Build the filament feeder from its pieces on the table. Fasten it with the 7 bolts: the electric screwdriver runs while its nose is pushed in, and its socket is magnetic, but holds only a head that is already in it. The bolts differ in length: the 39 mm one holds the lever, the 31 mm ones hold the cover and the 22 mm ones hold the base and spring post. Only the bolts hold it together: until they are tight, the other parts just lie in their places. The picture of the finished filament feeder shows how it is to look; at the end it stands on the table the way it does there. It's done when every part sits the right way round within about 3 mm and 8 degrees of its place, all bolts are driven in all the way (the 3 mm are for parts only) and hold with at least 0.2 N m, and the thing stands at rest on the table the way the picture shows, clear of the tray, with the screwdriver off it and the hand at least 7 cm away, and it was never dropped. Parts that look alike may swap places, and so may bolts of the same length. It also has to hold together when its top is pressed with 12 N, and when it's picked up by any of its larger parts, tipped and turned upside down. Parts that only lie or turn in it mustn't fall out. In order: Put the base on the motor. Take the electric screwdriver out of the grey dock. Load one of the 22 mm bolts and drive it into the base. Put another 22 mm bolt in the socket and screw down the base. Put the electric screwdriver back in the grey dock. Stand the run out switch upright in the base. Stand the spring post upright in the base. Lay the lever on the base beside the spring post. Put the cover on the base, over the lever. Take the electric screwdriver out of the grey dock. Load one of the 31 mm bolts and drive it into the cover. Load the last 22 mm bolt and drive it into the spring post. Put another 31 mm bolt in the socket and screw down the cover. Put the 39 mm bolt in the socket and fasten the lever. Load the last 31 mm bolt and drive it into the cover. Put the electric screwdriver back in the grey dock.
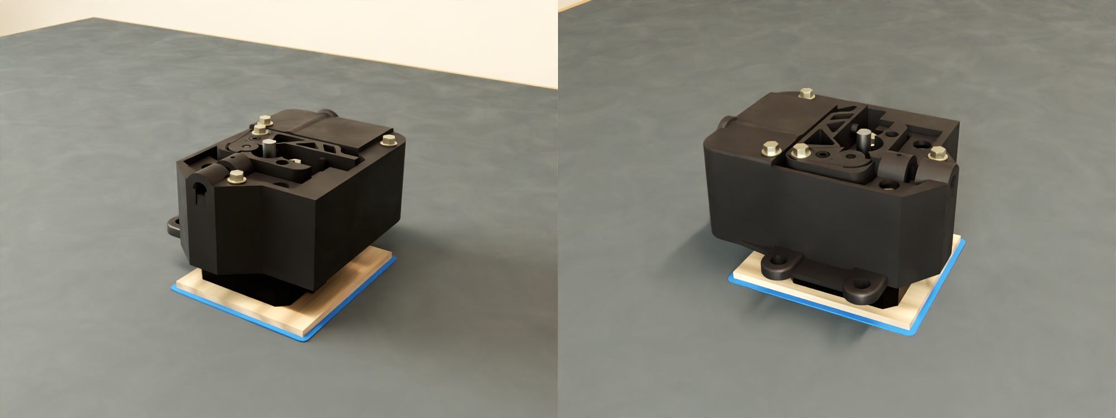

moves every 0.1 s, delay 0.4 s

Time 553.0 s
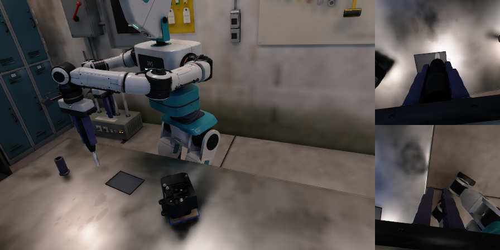C529 R387635533500600500543500590018e350584594 L393616438502600501414501551033e469564433

R500500499 L501499499 B500500427
R499500497500499500500 L503499496 B500500430
R499500495 L504499494500499500500 B500500435
R499500494500498500500 L505499492500498500500 B500500442
R498500493501497500500 L506499489500497500500 B500500449
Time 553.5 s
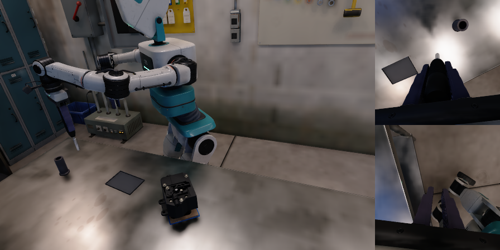C529 R386635562500600500569500572018e369584631 L362616470502600501434501575033e433564443

R498500491501497500500 L506499487500497500500 B500500456
R497500490500497500500 L506499486501497500500 B500500464
R497499490500497500500 L507499485501497500500 B500500472
R496499489500496500500 L507499483500497500500 B500500481
R496500488500496500500 L507499482500496500500 B500500491
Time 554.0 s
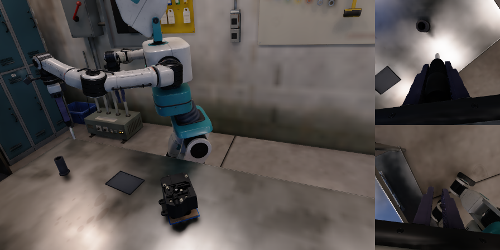C529 R389635579500600500582500558018e389584652 L348616493502600500449501586033e410564453

R496500488500496500500 L507499482500496500500
R496500489500497500500 L507499484500496500500
R498500493500498500500 L505499490
L502499496
R500500500 L501499499
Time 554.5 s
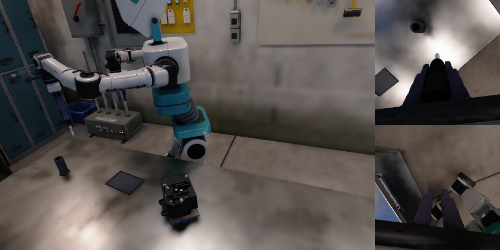C529 R389635580501600500582499557018e394585654 L348616495502600501451500587033e405565451

hold
hold
R500500500
hold
hold
hold
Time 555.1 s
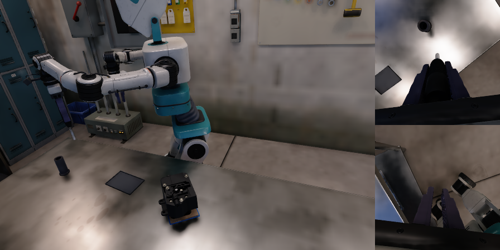C529 R388635577501600500581499559018e392585651 L350616491502600501448500586033e407566447

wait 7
L499497498
L496494495
L490494489
L484497481
L478505474499500501500
L474513470
L477519473
L482521479
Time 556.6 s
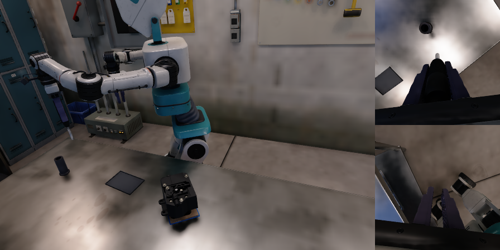C529 R388635577501600500581499559018e392585651 L347614488502600501448500586033e407565448

L489518487
L494512494
L497506498
hold
hold
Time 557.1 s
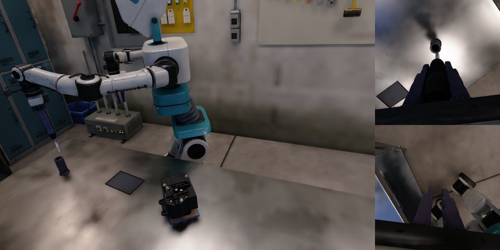C529 R388635577501600500581499559018e392585651 L336622473502600500448501586033e405567450

hold
hold
hold
hold
hold
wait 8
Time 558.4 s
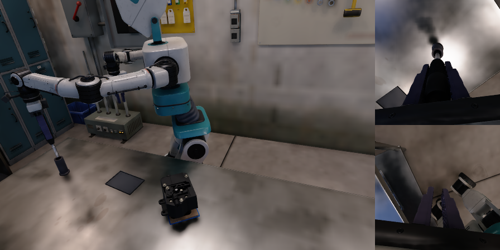C529 R388635577501600500581499559018e392585651 L334626472501600500448501586033e405569451

hold
L500500500
L500504501
L499509501
L500517500
L500525500
L500529500
L500529500
L500523500
L500517499
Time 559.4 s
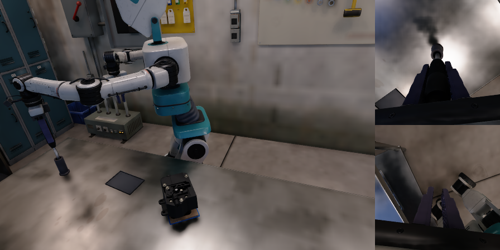C529 R388635577501600500581499559018e392585651 L334632472501600500448501586033e405571450

L500512500
L501508500
L501506501
L500506500
hold
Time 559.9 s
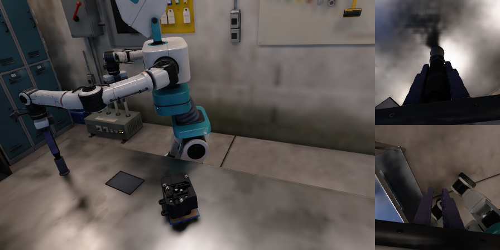C529 R388635577501600500581499559018e392585651 L334646472501600500448501586033e405578450

hold
hold
hold
hold
hold
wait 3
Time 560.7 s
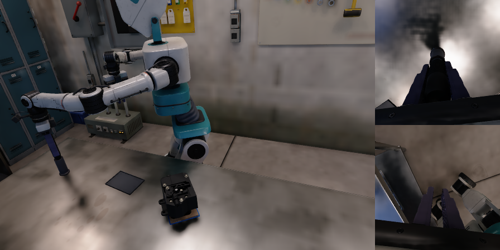C529 R388635577501600500581499559018e392585651 L334648472501600499448501586033e405579450

hold
hold
hold
L501501501500500500523
L501502501
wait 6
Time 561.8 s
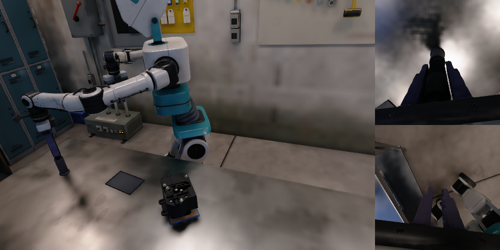C529 R388635577501600500581499559018e392585651 L334649472501600499448501586047e405579450

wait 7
L500499500
L500495500
L500489500
L501479499
L501469499
L501460500
